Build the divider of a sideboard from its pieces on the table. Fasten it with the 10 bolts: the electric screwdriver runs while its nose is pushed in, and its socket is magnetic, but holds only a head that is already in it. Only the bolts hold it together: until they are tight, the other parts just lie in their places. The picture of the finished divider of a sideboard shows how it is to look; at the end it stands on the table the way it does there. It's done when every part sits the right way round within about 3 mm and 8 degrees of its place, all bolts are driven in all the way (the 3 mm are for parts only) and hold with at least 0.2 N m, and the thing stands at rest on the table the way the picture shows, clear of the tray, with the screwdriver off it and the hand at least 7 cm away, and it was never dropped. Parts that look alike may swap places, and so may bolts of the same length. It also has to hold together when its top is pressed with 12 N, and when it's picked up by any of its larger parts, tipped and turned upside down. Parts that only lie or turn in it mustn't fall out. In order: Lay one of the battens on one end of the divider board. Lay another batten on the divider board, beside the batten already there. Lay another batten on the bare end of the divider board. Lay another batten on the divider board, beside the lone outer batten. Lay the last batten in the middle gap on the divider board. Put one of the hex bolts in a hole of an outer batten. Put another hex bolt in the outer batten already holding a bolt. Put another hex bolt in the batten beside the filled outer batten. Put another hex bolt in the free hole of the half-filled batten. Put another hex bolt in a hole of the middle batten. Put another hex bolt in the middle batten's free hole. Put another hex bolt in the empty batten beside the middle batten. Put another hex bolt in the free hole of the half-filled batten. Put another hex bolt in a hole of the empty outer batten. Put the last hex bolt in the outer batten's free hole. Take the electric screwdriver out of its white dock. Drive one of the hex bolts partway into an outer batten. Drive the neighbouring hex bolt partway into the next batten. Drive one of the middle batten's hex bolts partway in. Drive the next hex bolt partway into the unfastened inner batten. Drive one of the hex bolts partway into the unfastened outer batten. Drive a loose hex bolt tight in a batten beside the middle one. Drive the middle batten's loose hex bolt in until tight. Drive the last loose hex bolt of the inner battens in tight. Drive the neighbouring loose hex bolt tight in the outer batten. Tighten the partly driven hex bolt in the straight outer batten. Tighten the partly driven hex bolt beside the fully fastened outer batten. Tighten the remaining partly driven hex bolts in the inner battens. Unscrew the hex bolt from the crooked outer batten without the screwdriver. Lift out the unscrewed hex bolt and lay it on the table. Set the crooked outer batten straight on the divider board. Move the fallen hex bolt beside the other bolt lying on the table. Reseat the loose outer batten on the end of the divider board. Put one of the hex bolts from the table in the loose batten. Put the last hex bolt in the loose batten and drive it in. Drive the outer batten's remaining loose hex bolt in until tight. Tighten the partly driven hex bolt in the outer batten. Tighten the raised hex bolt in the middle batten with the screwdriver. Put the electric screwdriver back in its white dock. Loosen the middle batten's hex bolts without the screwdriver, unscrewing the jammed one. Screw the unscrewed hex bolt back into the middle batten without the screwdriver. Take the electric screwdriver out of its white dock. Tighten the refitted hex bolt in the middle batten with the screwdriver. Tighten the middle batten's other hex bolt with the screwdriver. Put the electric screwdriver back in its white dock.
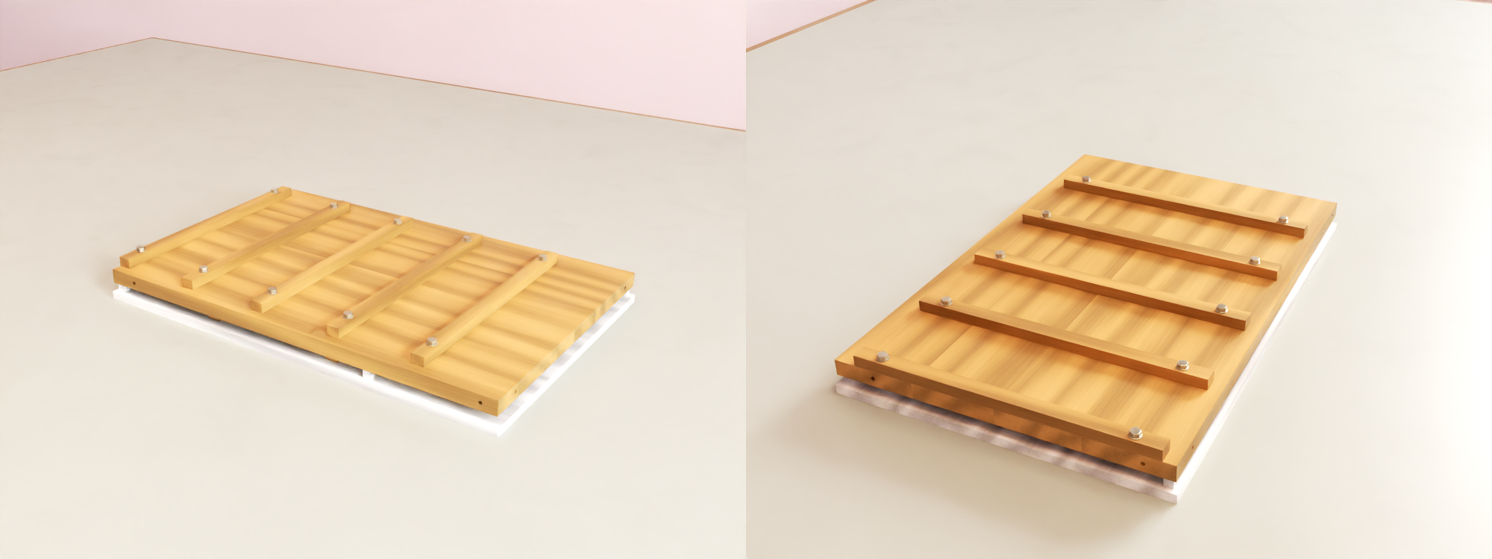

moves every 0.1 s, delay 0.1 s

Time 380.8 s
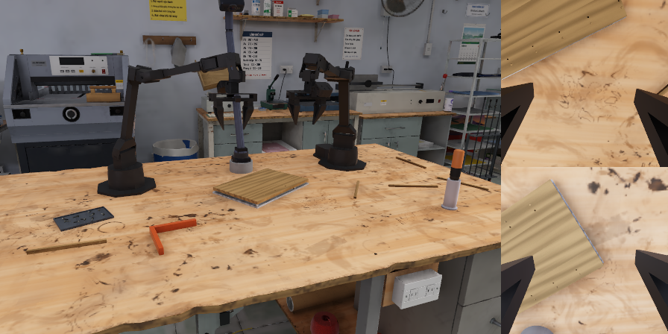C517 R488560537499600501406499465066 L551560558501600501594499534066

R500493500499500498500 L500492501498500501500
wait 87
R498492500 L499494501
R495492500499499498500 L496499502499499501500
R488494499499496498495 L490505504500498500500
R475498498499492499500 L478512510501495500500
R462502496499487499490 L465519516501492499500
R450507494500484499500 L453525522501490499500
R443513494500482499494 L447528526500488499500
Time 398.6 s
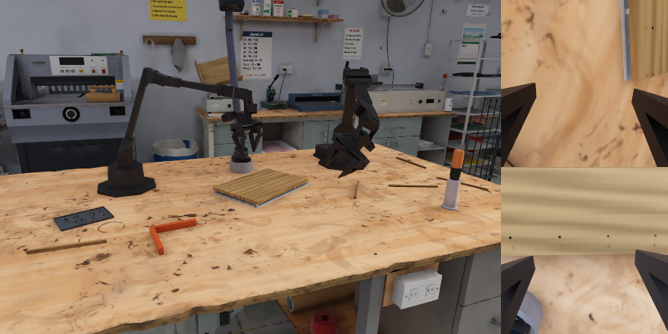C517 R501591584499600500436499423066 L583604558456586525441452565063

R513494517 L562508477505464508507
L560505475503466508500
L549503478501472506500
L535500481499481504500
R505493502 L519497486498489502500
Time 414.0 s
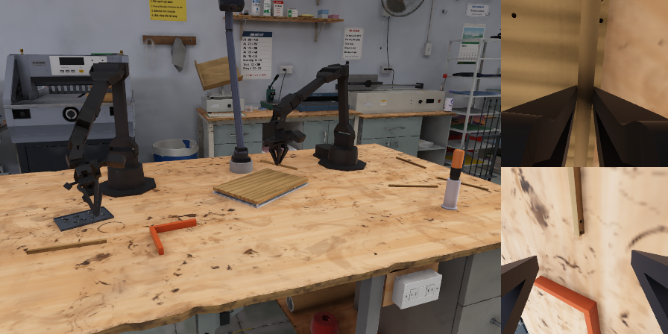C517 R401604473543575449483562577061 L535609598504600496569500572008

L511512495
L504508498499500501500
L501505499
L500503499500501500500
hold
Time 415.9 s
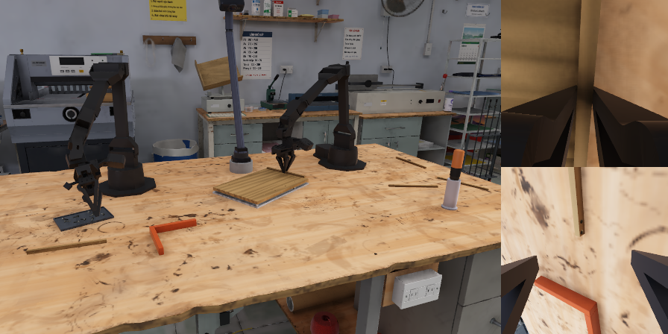C517 R401604473543575449483562577061 L539615597504600496569500572008

L502504502
hold
hold
hold
hold
L502503502
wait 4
L501501501501500500500
L500500501500500500515
L499499500500500500514
L499499500
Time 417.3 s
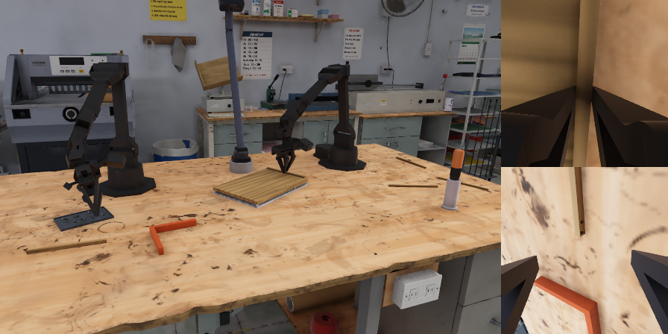C517 R401604473543575449483562577061 L539616597505600497569499572014

hold
hold
hold
L496499496498499502504
L494492495498499503500
L491482493497499505513
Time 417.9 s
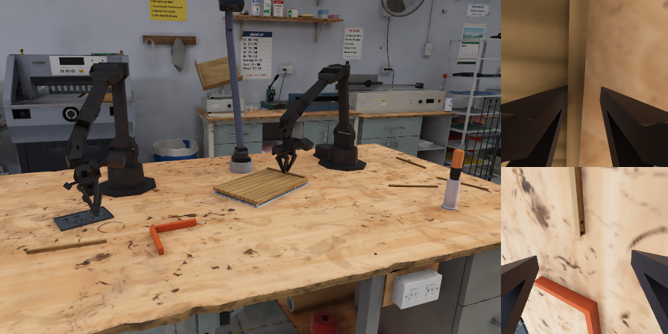C517 R401604473542575449483562577061 L540616598506600498569498572022

L487469496498499507500
L481456503500499509523
L473446515504500512500
L465442525507500515518
L464448527508501515500
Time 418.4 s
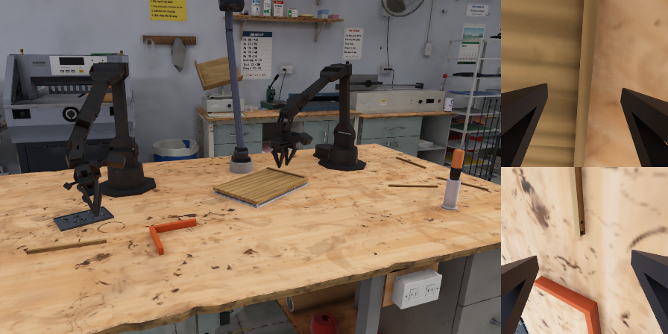C517 R401604473542575449483562577061 L536608599501600499568500573052

L470457522507501513500
L480469513
hold
L493483502499500505500
hold
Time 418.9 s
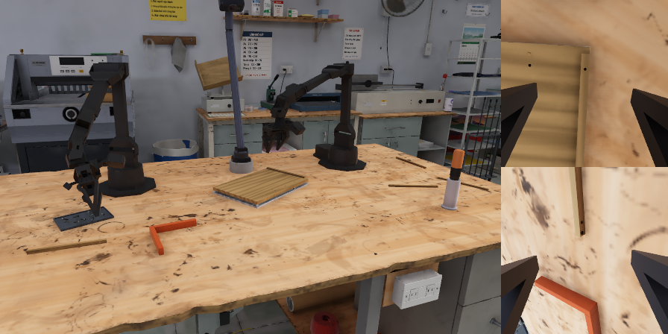C517 R401604473542575449483562576061 L527596607490599510569500573061

hold
hold
hold
hold
hold
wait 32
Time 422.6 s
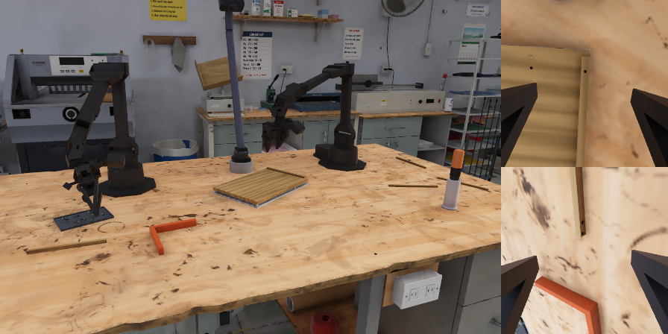C517 R401604473542575449483562576061 L527596607489599510569501573061

hold
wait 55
R499495496499500500503
R498496495
R496497493501500500487
R490498486505499500500
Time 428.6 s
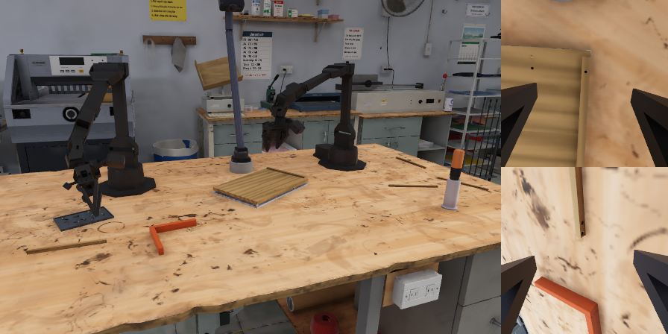C517 R401604473542575449483562577064 L527595607488599509569501573061

R482501478511497501480
R474505472517496504500
R468509468522494508489
R465511467524495514500
R463512467525496520492
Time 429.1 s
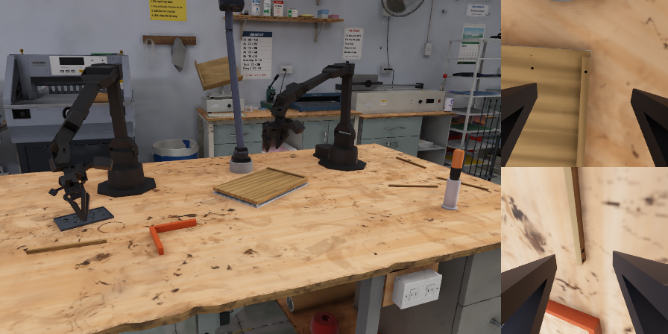C517 R394607466542584465480546586033 L527595607488599509569501573061

R463512468524498525500
R466513470522500527500
R473513475516501524500
R481515481509501518500
R488515488504500511500
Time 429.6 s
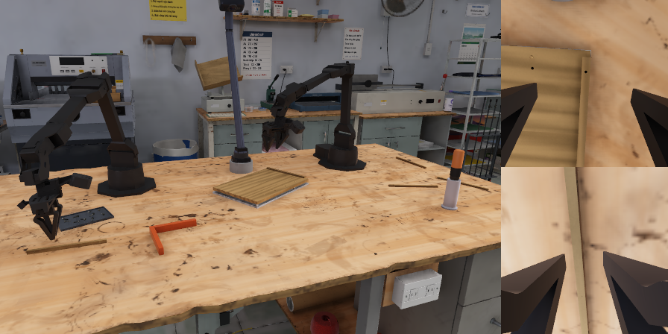C517 R381615455515599497473507596025 L527595607488599509569501573061

R494514494
R497510497500500502500
R499504497
R500501498
R500499498499500501475
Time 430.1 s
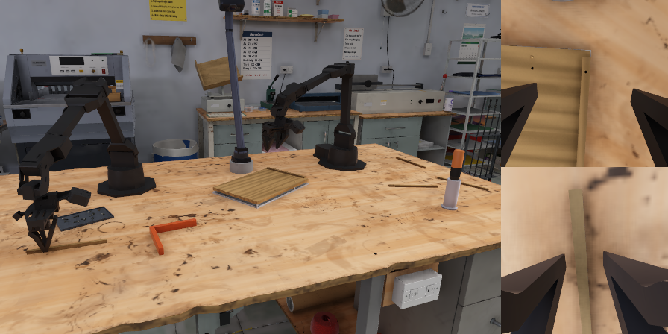C517 R378621453506600502473499596025 L527595607488599509569501573061

hold
hold
hold
hold
hold
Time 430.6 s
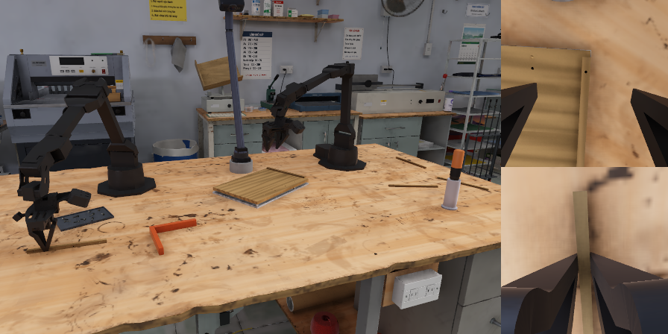C517 R378622453506600503473499596006 L527595607488599509569501573061

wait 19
R501495498 L497489499
R500487495497500500500 L496487495495500505500
R500476493496500501500 L494483490490500507494
R500463493 L488472477479500512500
R501451494495499501500 L482462466470500517494
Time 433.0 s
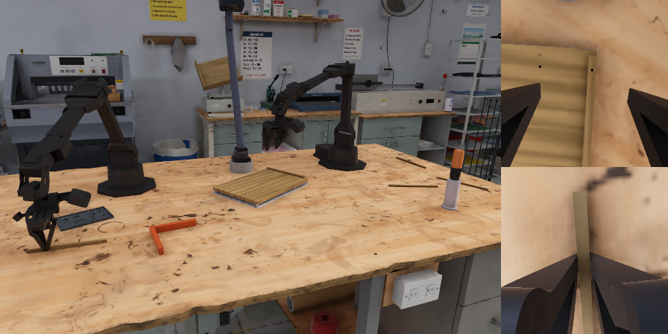C517 R378621453506600503473498596006 L526594605486599505568507573055

R507445498495497499500 L477454457463500522500
R515447505496494498500 L474449453461501524495
R531455514497490495500 L475448452463502523500
R545464522497486493500 L476449454466504521500
R557472531498482491500 L481462464474504516500
